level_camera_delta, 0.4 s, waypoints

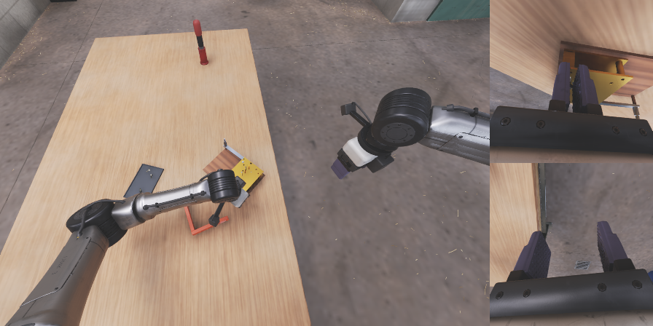R 261 421 217, 0 100 0, 90 0 43, 60. L -27 637 215, 17 96 21, -76 -1 65, 8. Base. Head 2 62. Camera 703, 0 88 47, 100 0 0

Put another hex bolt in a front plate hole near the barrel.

R500500500500500500500 L500505500500500500492 B500500500 E499500
